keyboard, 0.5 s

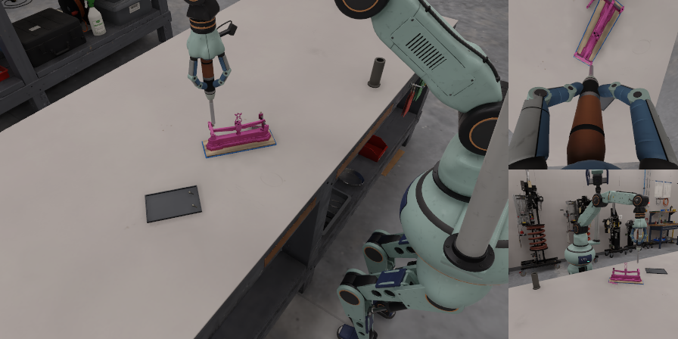R -121 570 854, 0 100 0, 27 0 -96, 23, tips 0 -25 144, 15 7 142, -15 7 143. Base. Camera 836, 0 73 69, 100 1 0

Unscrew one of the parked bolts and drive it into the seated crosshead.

> a5 f6 l1 x15
